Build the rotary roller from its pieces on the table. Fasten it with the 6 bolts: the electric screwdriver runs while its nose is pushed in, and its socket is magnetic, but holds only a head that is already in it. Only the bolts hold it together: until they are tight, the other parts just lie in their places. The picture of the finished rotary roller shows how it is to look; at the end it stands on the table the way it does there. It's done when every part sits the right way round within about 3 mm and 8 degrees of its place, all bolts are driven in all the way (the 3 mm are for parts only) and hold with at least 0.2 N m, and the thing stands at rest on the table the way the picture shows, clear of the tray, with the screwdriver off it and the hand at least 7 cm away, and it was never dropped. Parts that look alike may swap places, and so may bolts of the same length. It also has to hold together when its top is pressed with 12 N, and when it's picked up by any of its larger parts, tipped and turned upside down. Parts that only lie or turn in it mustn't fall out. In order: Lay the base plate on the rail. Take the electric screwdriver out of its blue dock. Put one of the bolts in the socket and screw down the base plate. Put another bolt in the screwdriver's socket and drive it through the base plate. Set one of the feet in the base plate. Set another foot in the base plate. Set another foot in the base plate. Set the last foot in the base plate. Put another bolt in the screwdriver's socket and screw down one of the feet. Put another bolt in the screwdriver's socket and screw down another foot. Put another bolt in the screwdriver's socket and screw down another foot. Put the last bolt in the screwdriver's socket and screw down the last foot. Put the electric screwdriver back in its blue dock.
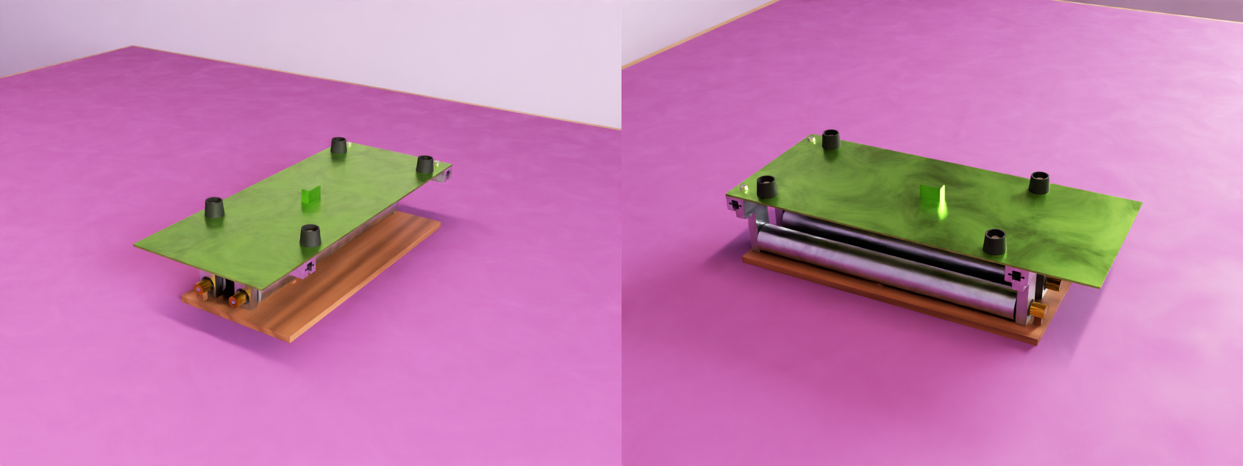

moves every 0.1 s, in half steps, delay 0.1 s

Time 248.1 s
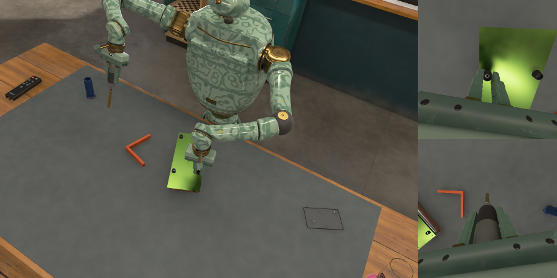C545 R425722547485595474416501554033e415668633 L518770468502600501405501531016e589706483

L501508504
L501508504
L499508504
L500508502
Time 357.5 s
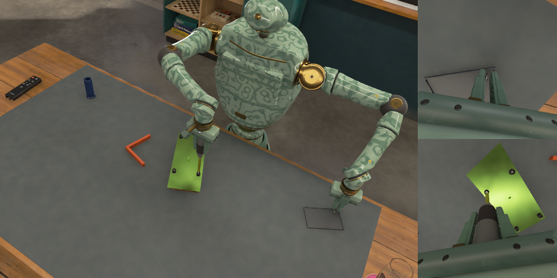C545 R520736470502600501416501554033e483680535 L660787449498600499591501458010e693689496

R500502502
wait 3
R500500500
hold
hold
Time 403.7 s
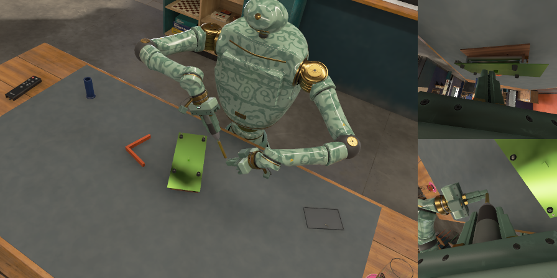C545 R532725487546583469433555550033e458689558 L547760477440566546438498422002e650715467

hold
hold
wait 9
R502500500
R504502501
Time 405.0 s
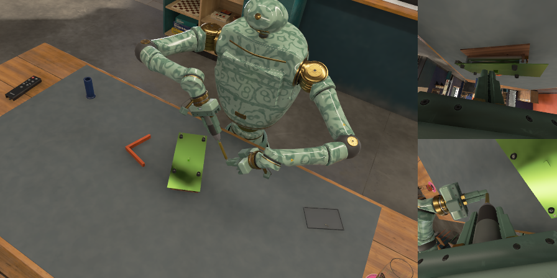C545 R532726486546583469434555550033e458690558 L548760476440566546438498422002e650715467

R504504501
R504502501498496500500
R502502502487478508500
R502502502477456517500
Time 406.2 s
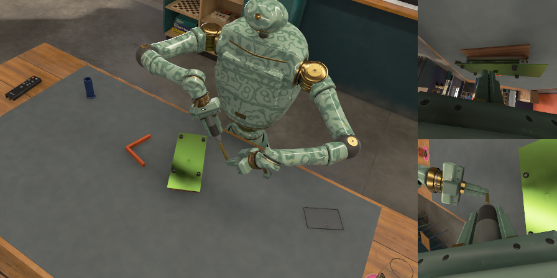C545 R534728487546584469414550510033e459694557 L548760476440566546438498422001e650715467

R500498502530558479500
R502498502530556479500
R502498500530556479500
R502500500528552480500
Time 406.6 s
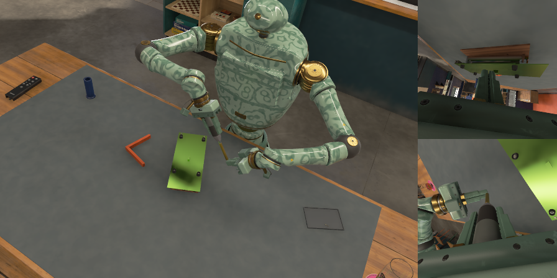C545 R533727486546583468436555553033e458691558 L548760476440566546438498422001e650715467

R502498502512524490500
R502498502498496502500
R500498502493488505500
hold
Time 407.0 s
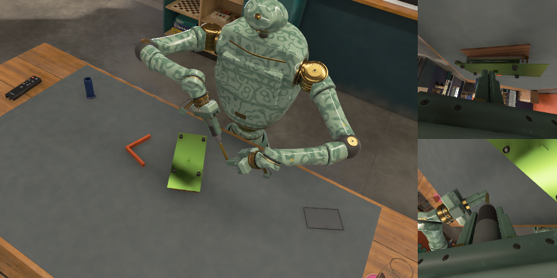C545 R533727486546583468446554565033e458689558 L548760477440566546438498422001e650715467

hold
hold
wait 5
L500500502500500500516
hold
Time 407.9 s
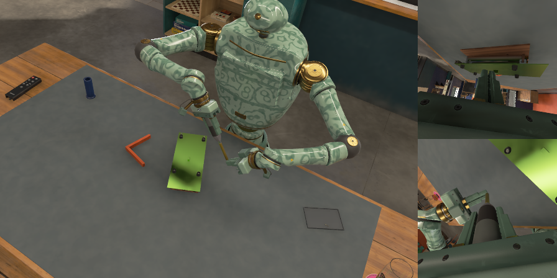C545 R533727486546583468446555564033e458689558 L548760476440566546438498422002e650715467

hold
hold
hold
hold
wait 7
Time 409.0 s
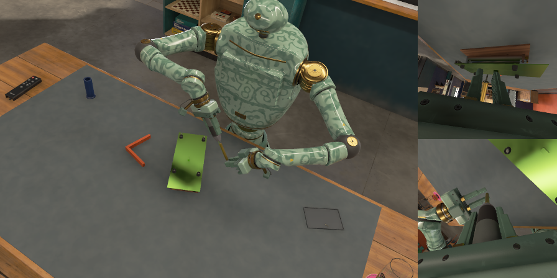C545 R533728486546583468445555564033e458689558 L547760477440566546438498422018e650715467

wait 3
R499492504 L504504499
R495488505 L511510496
R491482509 L531514487496500497500
R488478510 L555516474491502492495
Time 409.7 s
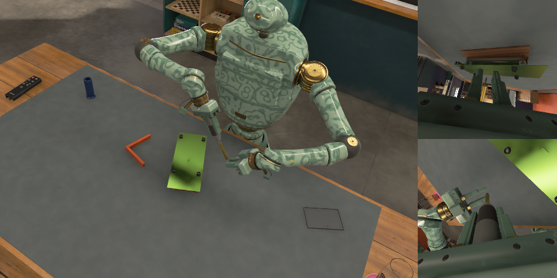C545 R532727486546583468446555564033e458689558 L548761476440566546438498422018e651715467

R478476523503496507500 L577520464488504488500
R466480535506494513500 L588520458484504485500
R454488545509492520500 L592516456483504483500
R447494554512490524500 L594512457483504483500
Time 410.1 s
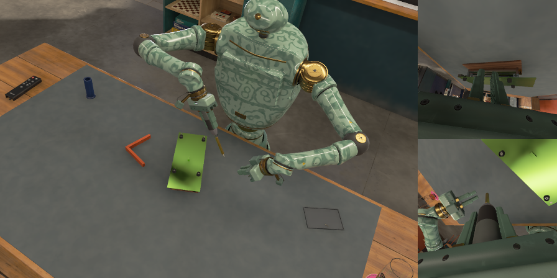C545 R528723491543585471442551563033e456685562 L563765469446573541436496423013e660712470

R442498557512488526500 L596512457484506483500
R442502557514488527500 L596514457484506483500
R442504557516488527500 L595518455483506481500
R444504558516486527500 L593520452483504481500
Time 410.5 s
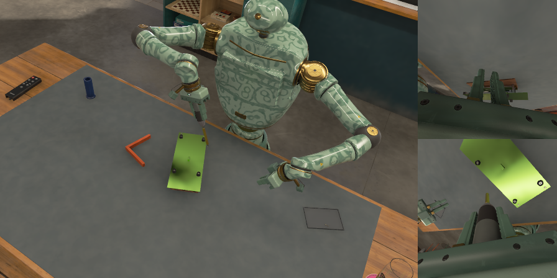C545 R517723502529594481430534562033e453679569 L583768459456583534433495426013e669707474

R446508556516486527500 L595516453485504481500
R447512554516488527500 L595512453484506483500
R452512547516488525500 L597512451484506483500
R460514536515488521500 L597514451485506481500
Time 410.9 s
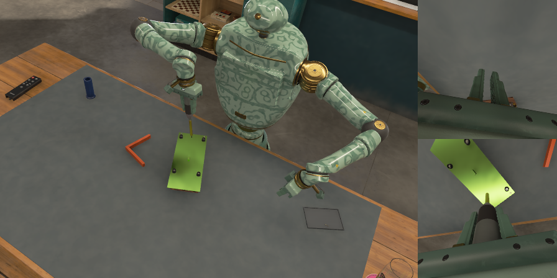C545 R506726513512599493420513558033e452674574 L603771449469592525430495429013e676703478

R474526524 L595518451485506481500
R486534514503498505500 L593520450485506481500
R495526507 L593520452485506481500
L595518453485504481500
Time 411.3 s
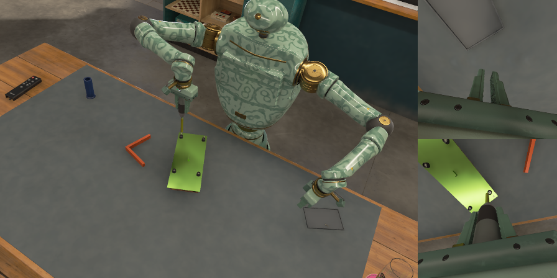C545 R500731519503600500416502554033e451675576 L623775438481597516427497432013e680701481

L596522457485506481500
L594526460485506481500
L579526464486504484500
L562526469490504486500
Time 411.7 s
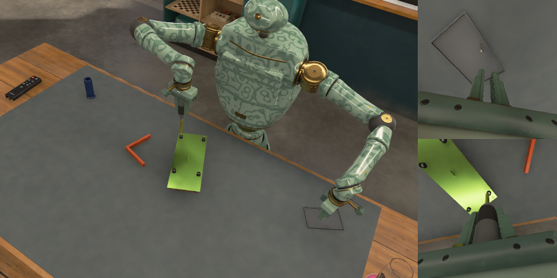C545 R500733519502600500416502554033e451676576 L643779429495600506424500435013e683700484

L538530480
L517534493496500497500
L506526501
hold
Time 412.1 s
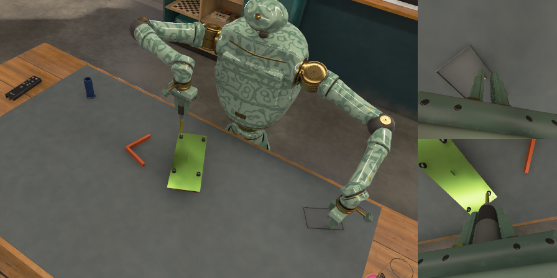C545 R500733519503600500416502554033e451676576 L652786424501600502423502437013e682702484

hold
L500498500
hold
hold
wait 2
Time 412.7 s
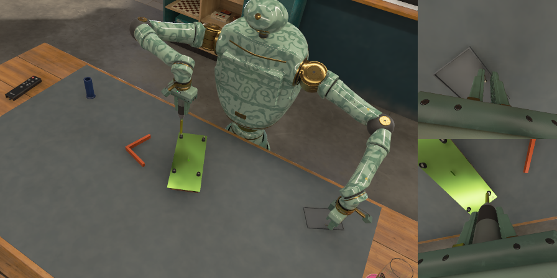C545 R500733519502600500416502554033e451676576 L652787424501600501423502436013e682702484

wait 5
R501502504
R503508509
R504512513
R502510511
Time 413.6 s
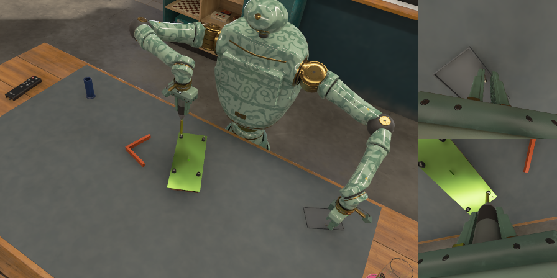C545 R500734520502600500416502554033e451676576 L652787424501600501423502436013e682702484

R501508508
R501504504
hold
R502500500
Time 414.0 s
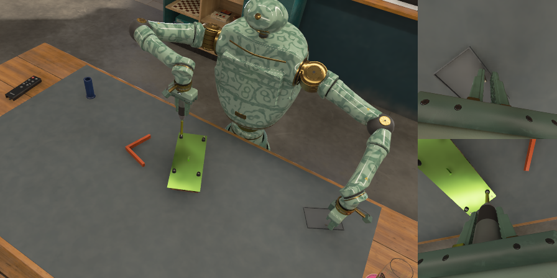C545 R500736521503600500416502554033e450677577 L652787424501600501423502436013e682702484

hold
R500502500
hold
R500502502
hold
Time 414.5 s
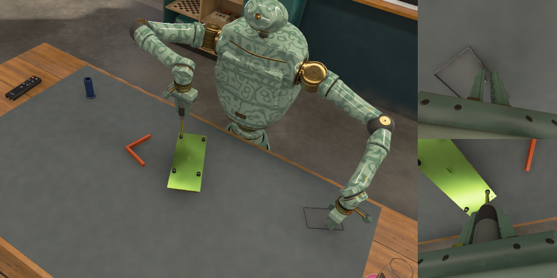C545 R500737521503600501416502554033e450678577 L652787424501600501423502436013e682702484

hold
R500500500
hold
hold
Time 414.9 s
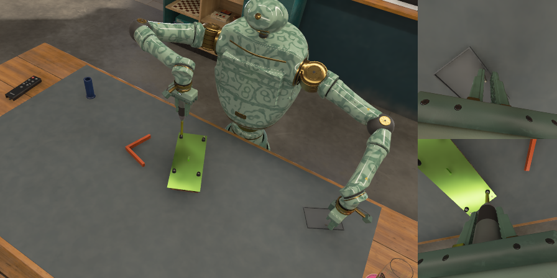C545 R500737521503600500416502554033e450678577 L652787424501600501423502436013e682702484

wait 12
Re508460501
Le498494498
R500498502
hold
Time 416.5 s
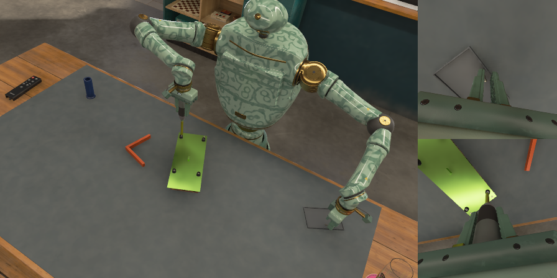C545 R500737521503600501416502554033e451673577 L652787424501600501423502436013e682702483

hold
hold
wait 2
R500498500
R498494500
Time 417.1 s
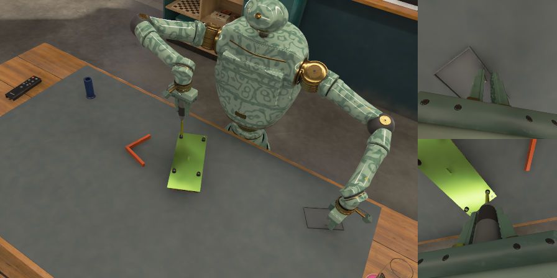C545 R500737521503600500416502554033e451673577 L652787424501600501423502436013e682701483

hold
R498496502
R500500502
R500502502
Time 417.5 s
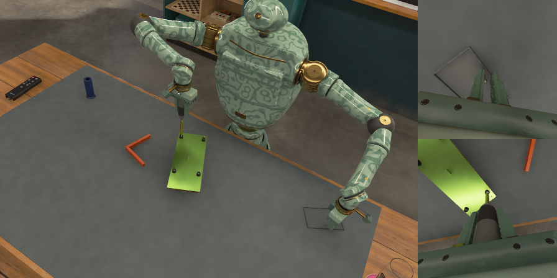C545 R500736521502600500416502554033e451672577 L652787424501600501423502436013e682701483

R502502500
hold
R502500502
R500500502
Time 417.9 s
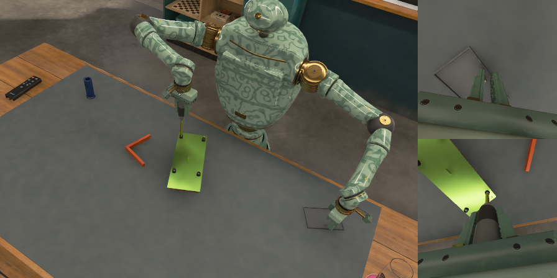C545 R500737521502600500416502554033e451673577 L652787424501600501423502436013e682701483

R500502502
hold
R500500500
R500500500
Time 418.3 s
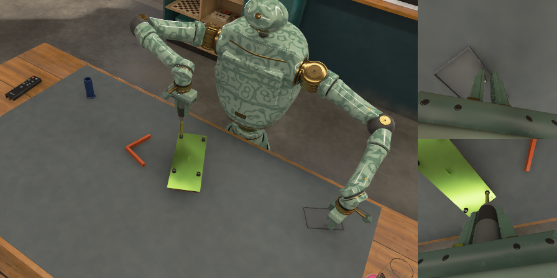C545 R500738521503600500416502554033e451673577 L652787424501600501423502436013e682701483

hold
R502500502
R502502502
hold
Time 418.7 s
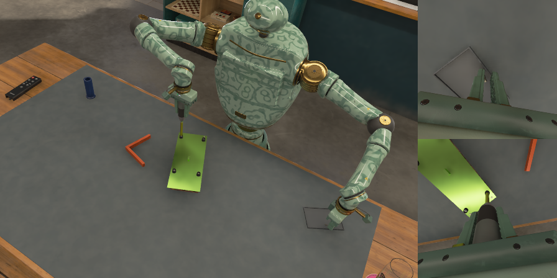C545 R500738521502600500416502554033e451673577 L652787424501600501423502436013e682701483

R500500500
R500502500
hold
R500500502
hold
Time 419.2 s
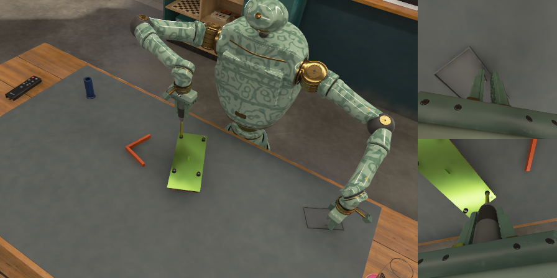C545 R500739521502600501416502554033e451674577 L652787424501600501423502436013e682701483

hold
hold
hold
hold
Re507478497
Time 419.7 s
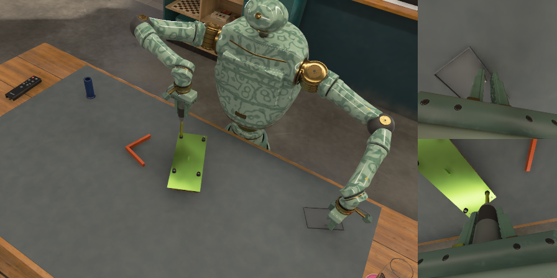C545 R500738521503600500416502554033e451674577 L652787424501600501423502436013e682701483

hold
hold
hold
hold
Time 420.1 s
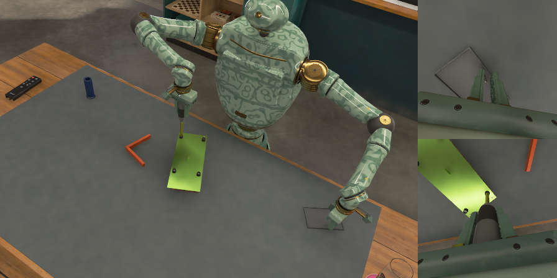C545 R500739521502600500416502554033e452671577 L652787424501600501423502436013e682701483

hold
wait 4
R502500500
hold
R504500499
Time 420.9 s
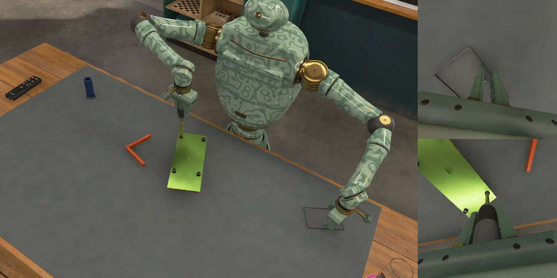C545 R500739521502600500416502554033e452671577 L652787424501600501423502436013e682701483

hold
R504500499
R504500499
R504500499
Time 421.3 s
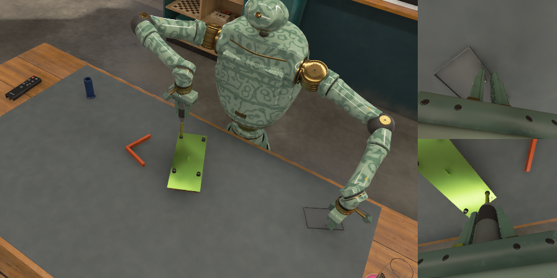C545 R500739521501600501416501554033e452671576 L652787424501600501423502436013e682701483

R504500499
hold
R504498501
hold
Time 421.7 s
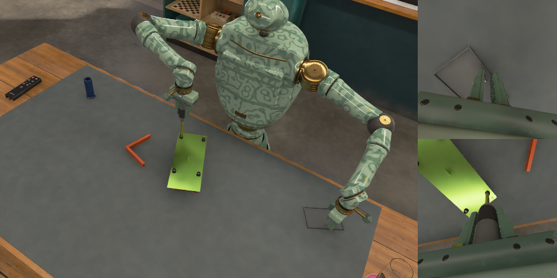C545 R501739520501600501416500554033e453670575 L652787424501600501423502436013e682701483

R502498500498500498500
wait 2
Re502494502
hold
R504500499
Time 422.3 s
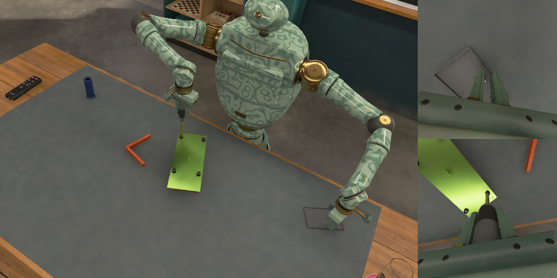C545 R501739520501600501416501554033e453670575 L652787424501600501423502436013e682701483

hold
hold
hold
hold
hold
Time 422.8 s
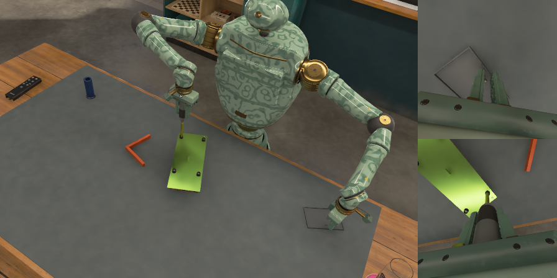C545 R501739520501600501416500554033e453669575 L652787424501600501423502436013e682701483

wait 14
R502502500
R497504504
R495506505
hold
R500506502
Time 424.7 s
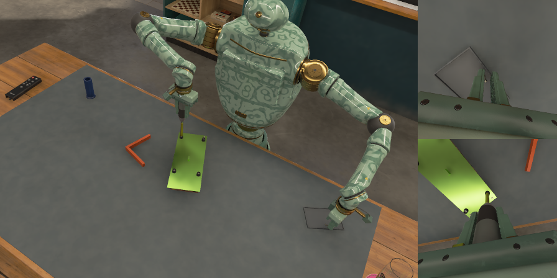C545 R500739521502600500416501554033e452670576 L652787424501600501423501436013e682701483

hold
R500506500
R500506502
R500508502
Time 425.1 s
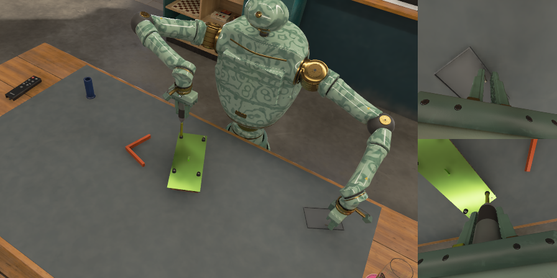C545 R500739521502600501416501554033e452670576 L652787424501600501423502436013e682701483

hold
hold
hold
hold
